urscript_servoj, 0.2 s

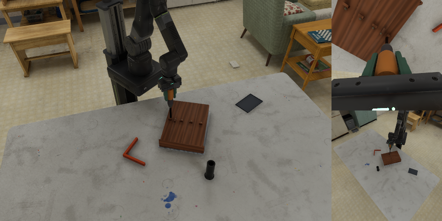R joints 6 29 113 0 38 12, 401 -101 228, 0 0 -100, -32 -95 0, 37. Torso joints 543. Base. Camera 1118 -838 1172, -50 49 -71, 72 69 -3
servoj([0.1028, 0.5035, 1.9642, 0.0031, 0.6712, 0.2171])
rq_move(170)
set_torso([0.543])
set_base([0.000, 0.000, 0.0000])

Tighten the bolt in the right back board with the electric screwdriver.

servoj([0.1030, 0.5132, 1.9670, -0.0032, 0.6614, 0.2230])
rq_move(255)
